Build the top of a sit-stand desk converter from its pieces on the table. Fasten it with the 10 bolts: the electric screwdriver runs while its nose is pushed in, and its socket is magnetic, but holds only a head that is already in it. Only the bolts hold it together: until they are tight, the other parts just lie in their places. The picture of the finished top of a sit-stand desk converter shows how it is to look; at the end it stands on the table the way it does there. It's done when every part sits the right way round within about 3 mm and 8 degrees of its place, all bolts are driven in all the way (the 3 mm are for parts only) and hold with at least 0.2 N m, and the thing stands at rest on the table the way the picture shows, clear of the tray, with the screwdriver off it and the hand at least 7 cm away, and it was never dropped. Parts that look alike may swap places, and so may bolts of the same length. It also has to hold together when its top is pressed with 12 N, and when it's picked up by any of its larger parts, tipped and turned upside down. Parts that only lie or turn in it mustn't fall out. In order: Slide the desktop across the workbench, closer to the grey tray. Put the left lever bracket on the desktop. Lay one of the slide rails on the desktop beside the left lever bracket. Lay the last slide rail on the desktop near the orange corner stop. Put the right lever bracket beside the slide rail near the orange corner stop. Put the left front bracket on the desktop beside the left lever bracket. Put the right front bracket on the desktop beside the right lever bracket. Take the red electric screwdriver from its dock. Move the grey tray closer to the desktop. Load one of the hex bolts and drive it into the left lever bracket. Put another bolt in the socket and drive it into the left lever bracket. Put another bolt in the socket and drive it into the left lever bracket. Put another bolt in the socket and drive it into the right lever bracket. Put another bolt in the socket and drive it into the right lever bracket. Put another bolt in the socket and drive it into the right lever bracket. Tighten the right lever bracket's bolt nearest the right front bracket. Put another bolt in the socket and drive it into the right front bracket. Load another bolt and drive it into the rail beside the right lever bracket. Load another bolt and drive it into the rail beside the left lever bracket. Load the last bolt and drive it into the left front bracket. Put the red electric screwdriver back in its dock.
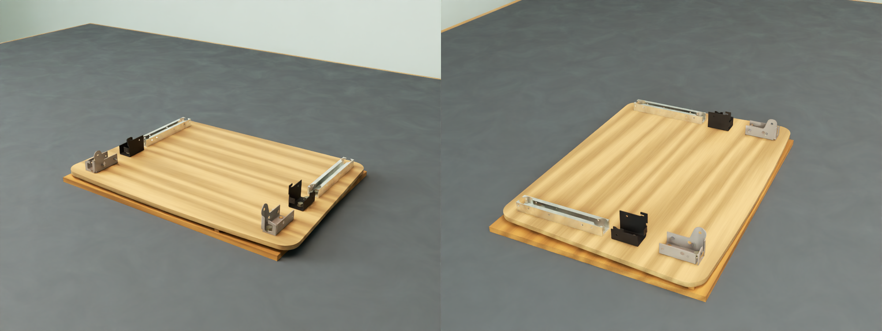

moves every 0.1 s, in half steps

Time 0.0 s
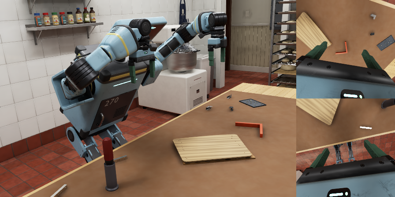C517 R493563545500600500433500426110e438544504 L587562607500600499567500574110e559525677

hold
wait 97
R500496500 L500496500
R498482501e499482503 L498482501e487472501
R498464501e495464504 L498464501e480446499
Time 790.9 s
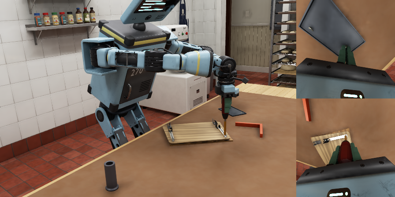C517 R584609555501600500503500400030e507546556 L619643661500600500423500563004e597567732

L497504499500500500495
hold
hold
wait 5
R502500499
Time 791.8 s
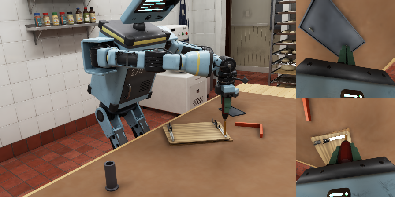C517 R584609555501600500503500400030e507546556 L619643661500600500423500563002e597567732

R504502499
hold
R500498500
hold
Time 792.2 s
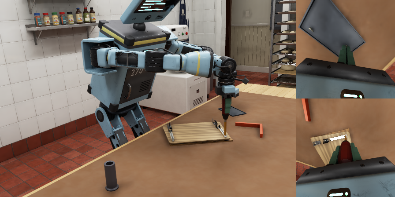C517 R585609555501600500503500400030e507546557 L619643661500600500423500563002e597567732

R498496501
hold
R499498503
hold
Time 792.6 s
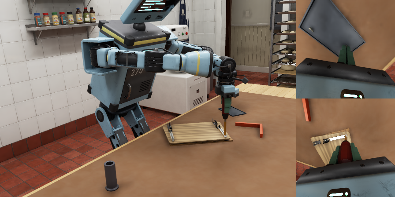C517 R584609555501600500503500400030e507546556 L619643661500600500423500563002e597567732

R501500504
R503498501
R504498500
R504498499
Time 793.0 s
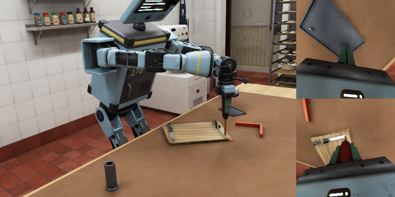C517 R585609555501600500503500400030e507546557 L619643661500600500423500563002e597567732

R501500497
R499500498
R498500501
hold
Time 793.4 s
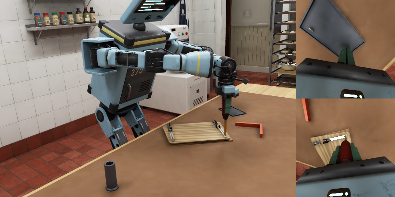C517 R585609555501600500503500400030e507546557 L619643661500600500423500563002e597567732

R500500500
R501502502
R501502502
hold
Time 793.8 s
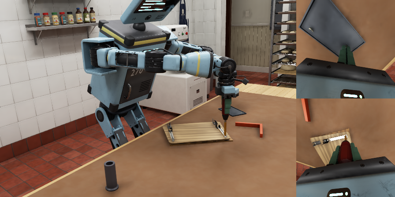C517 R585610555501600500503500400030e507546557 L619643661500600500423500563002e597567732

R501500502
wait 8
L501502502
L501496502
R500502500 L500488500
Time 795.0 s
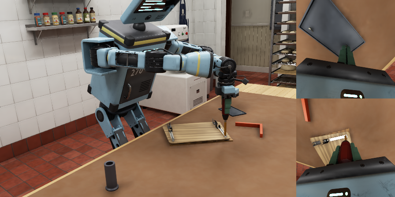C517 R585610555501600500503500400030e507546557 L619643661500600500423500563002e597567732

R500504500 L499474496
R500506500 L493466488
R500508500 L481468473499502503500
R500510500 L468474455496506506500
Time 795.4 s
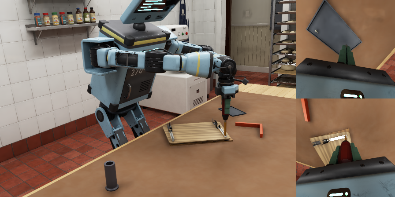C517 R585610555501600500503500400030e507547557 L618637659500600500423500563002e598566731

L455482438496506506500
R500508500 L446488426496508506500
R500510500 L446490422494508507500e511518444
L448490419492508507500
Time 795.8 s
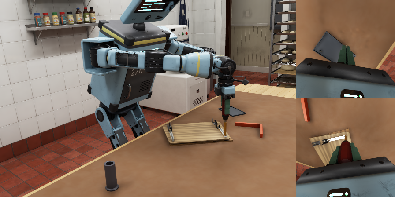C517 R585610555501600500503500400030e507547557 L606633643495600496427499568002e600569721

L447492418492508507500
L445492418494508507500
L448492419494506507500e504516432
R500510500 L449492419494506507500
